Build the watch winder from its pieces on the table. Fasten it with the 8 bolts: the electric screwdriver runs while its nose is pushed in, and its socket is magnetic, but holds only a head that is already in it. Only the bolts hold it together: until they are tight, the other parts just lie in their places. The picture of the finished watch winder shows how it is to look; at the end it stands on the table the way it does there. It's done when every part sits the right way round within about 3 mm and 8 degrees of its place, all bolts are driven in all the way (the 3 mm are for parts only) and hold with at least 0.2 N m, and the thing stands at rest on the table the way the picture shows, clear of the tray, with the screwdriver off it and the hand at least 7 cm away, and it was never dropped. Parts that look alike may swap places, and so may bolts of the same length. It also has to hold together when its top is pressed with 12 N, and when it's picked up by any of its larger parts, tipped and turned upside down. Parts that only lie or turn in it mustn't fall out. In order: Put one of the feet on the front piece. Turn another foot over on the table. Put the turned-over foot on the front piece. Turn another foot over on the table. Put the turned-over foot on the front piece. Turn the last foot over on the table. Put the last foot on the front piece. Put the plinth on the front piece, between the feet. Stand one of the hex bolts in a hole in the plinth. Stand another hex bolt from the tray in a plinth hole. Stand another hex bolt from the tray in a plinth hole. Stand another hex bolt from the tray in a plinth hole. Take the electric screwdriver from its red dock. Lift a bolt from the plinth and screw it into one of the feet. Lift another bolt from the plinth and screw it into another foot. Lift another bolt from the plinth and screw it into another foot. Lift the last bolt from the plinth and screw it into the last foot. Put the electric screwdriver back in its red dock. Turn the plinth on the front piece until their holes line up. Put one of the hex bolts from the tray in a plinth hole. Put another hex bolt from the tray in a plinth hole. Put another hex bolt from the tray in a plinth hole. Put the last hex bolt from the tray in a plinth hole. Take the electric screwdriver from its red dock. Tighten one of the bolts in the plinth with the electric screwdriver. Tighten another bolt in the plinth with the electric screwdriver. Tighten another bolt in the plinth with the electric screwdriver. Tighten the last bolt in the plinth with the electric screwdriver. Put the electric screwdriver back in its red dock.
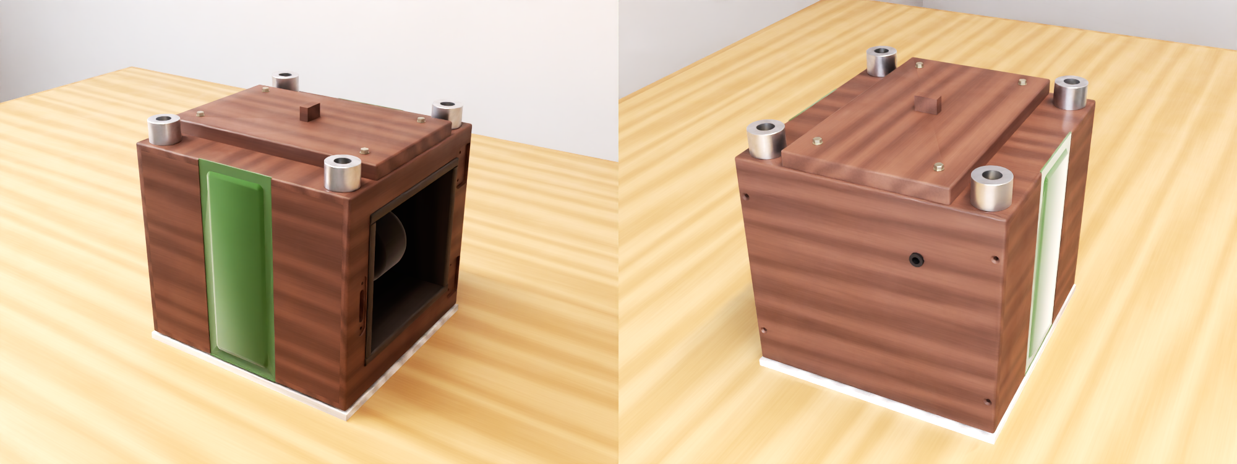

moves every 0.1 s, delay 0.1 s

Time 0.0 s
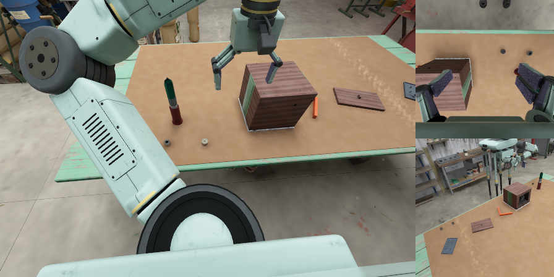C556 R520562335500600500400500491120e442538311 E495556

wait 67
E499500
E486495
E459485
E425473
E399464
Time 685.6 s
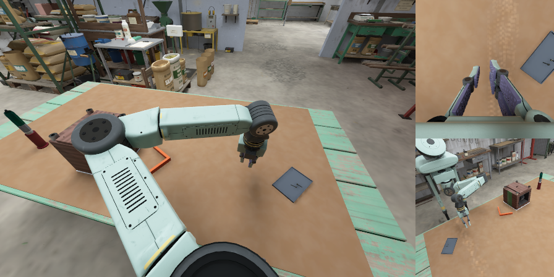C543 R539618345508597523595500468020e445560313 E514543

R552514482492512503500
R551513482493512503500
R550513482494512503500e553510524
R551514482494511503500
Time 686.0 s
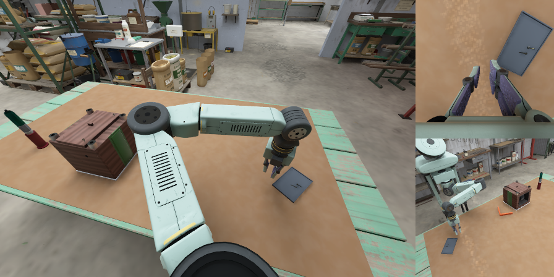C543 R564625337505599509586500449020e473562330 E514543

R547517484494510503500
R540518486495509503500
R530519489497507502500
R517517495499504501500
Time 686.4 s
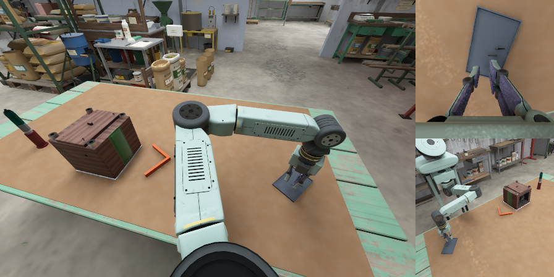C543 R581630331501600501578500438020e490565335 E514543

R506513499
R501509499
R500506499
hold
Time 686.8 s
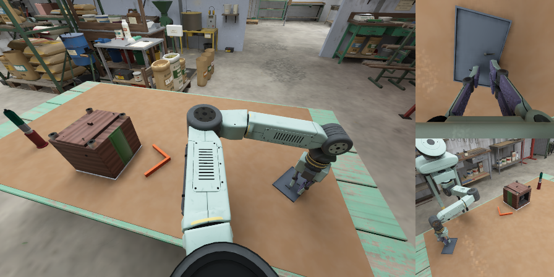C543 R585636329500600500576500435020e496568336 E514543

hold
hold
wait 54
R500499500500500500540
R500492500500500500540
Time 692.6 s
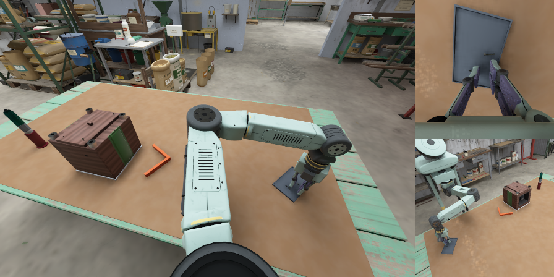C543 R585637329500600500576500435020e495568336 E514543

R500483500500500500540
R500480500500500500540
R499481500500500500540
R499487500
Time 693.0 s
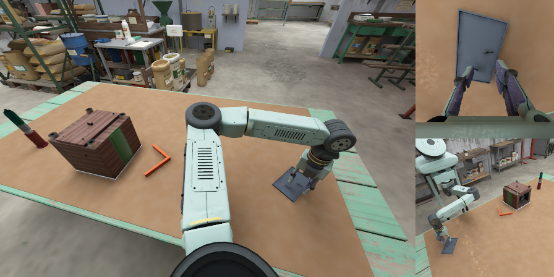C543 R585631329500600500576500435049e495565335 E514543

R500491499
R501495500
hold
hold
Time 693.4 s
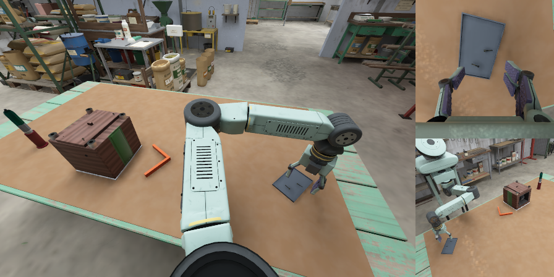C543 R585627329500600500576500435080e495563335 E514543

hold
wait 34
R500498500
R500494500
R499493501500496500500
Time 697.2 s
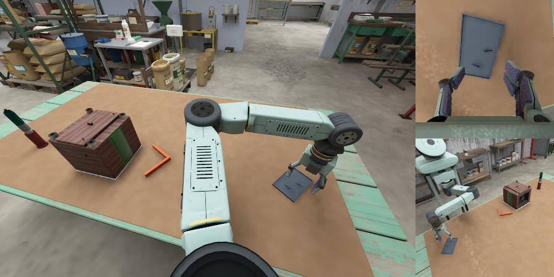C543 R585626329500600500576500435080e495563335 E514543

R497495502500490500500
R495498504500482500500
R493501506500474500500
R492503507499469500500e492500499
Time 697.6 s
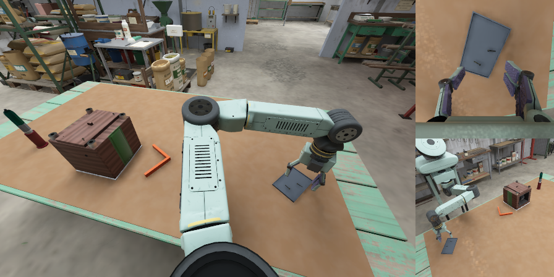C543 R584624330500600500587500451080e494561334 E514543

R492505507499469500500
R492507506500468500500
R493508506501468500500
R493511506500470500500
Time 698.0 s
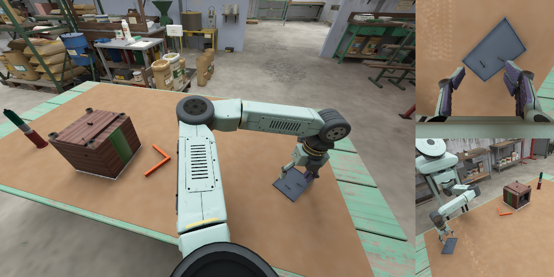C543 R580627333500600500600500496080e490561334 E514543

R493515506500472500460
R494517504500479500460
R497516502500489500460
R499512501500497500460
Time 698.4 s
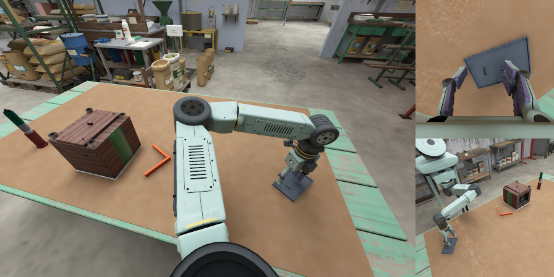C543 R578633335500600500595500532068e488561333 E514543

R500508500500500500460
R501504500500500500466
R501502500
hold
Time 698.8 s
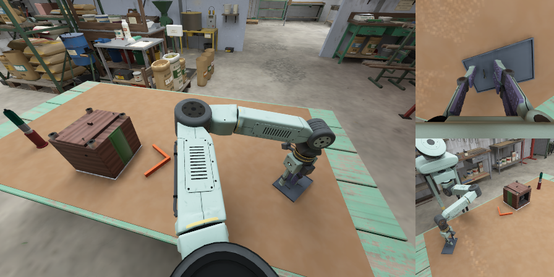C543 R578636335500600500594500533027e488563334 E514543

hold
hold
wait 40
R500497500
R500494500500499500500
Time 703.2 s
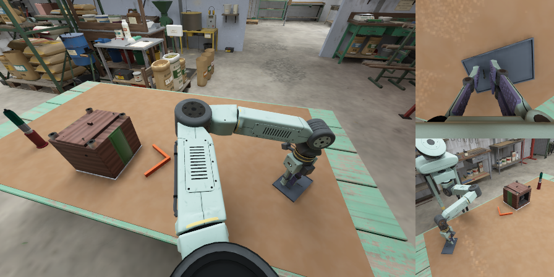C543 R578636335500600500594500533020e488563334 E514543

R503494500500495500500
R507495500500490500500
R512497501500484500500e511500502
R516499501500477500500
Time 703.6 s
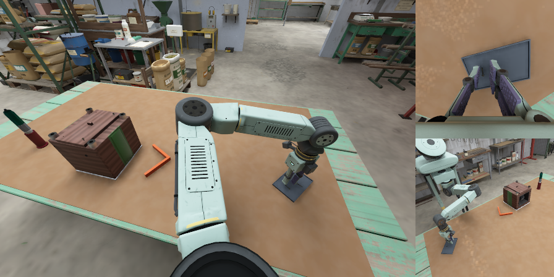C543 R579634335500600500592500540020e489561334 E514543

R518502501500474500500
R518503501500475500500
R515503501500481500500
R510503501500487500500
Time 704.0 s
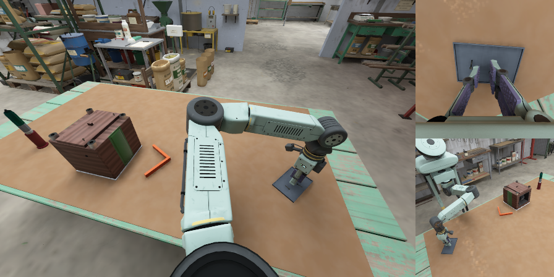C543 R586635336500600500572500569020e497562335 E514543

R505504501500493500500
R502504500501497500500
R500503500
R500501500500500499500
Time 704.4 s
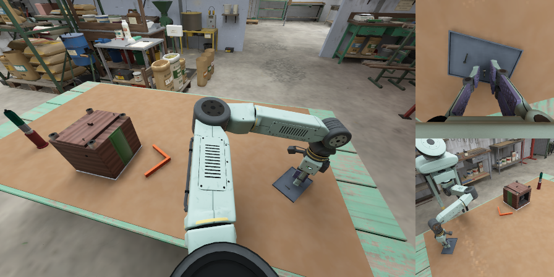C543 R589637336500600500562500578020e500562335 E514543

hold
R500500500500500500500
hold
hold
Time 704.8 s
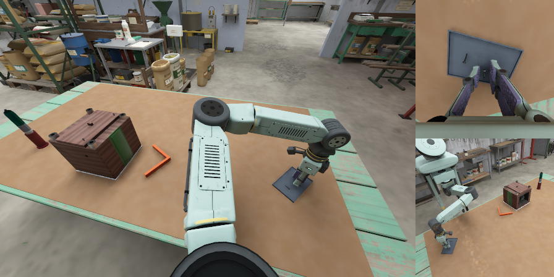C543 R589637336500600500562500578020e500562335 E514543

hold
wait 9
R500501500500500500490
R500502499
R500504499
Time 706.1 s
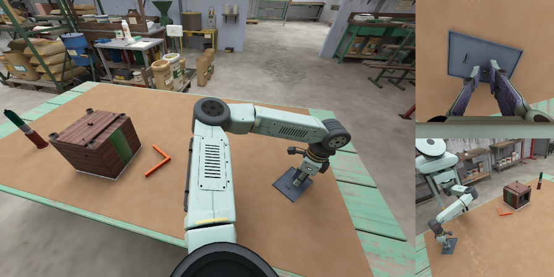C543 R589637336500600500562500578014e500562335 E514543

R500505499
R500505500
R500505500
R500505500
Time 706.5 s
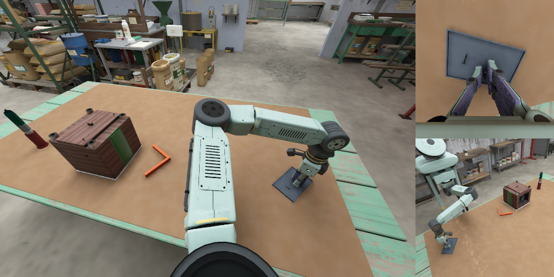C543 R589639336500600500562500578010e500563335 E514543

R500505500
R500505500
R500500500
hold
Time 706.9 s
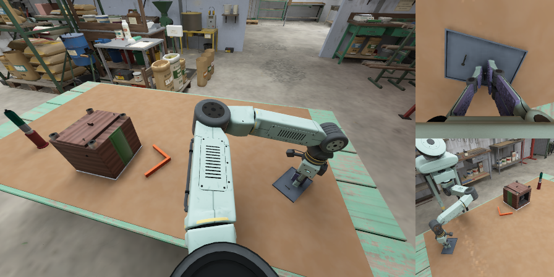C543 R589640336500600500562500578010e500564335 E514543

hold
hold
hold
hold
R500501500
R500502500
R500503500
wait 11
R500503500500501500495
R500503500500501500495
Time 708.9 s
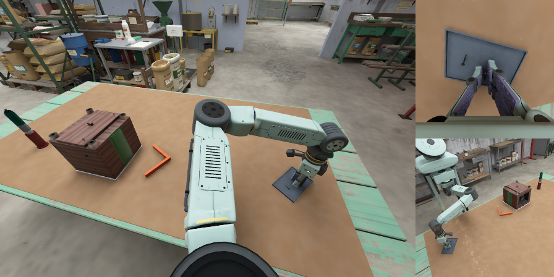C543 R589640336500600500562500578010e500564335 E514543

R500503500500500500495
hold
hold
hold
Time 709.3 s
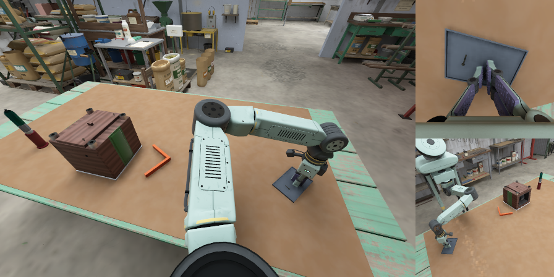C543 R589640336500600500563500578006e500564335 E514543

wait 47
R500502500
R500498500
R499492501
R494485502500502500500
R487479503500504501500
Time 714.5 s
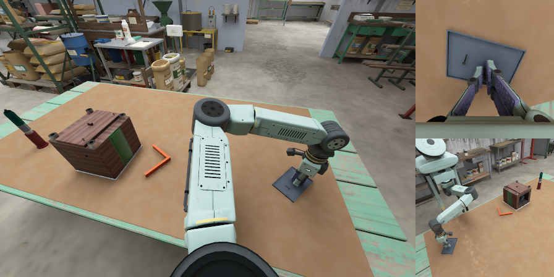C543 R589638336500600500563500578006e499563335 E514543

R478471506501506501500
R469464509501508501500
R464461509501510501500
R462461508501511502500
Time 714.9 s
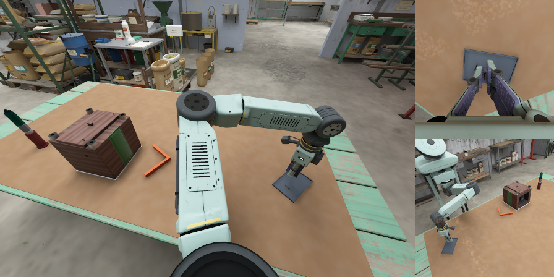C543 R578625339499600502570499571006e491556333 E514543

R460461508501511502500
R460462509501510502500e466487485
R460462510501510502500
R460463511501511502500
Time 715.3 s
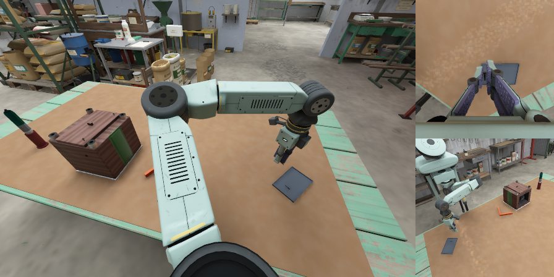C543 R561608342498600504581499559006e475549327 E514543

R459464511501511502500
R459466510502511502500
R458465510502511502500
R459467509502511502500
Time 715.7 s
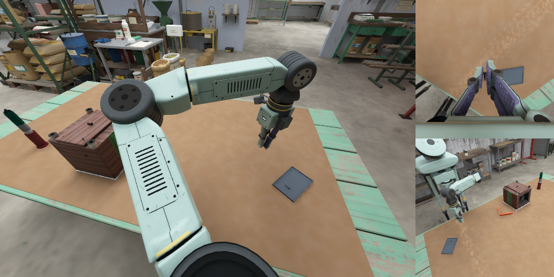C543 R544592347497600507589499545006e461544319 E514543

R456468509504511502500e471498480
R454471508505511502500
R453475509505511502500
R452479509506512503500
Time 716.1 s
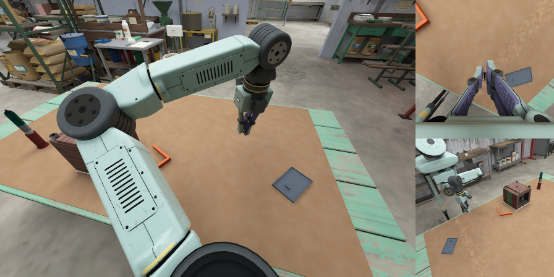C543 R525580351497599514596499530006e448544309 E514543

R452483509507511503500
R450485509508511502500
R448488507509511502500e468505459
R446490505510511502500
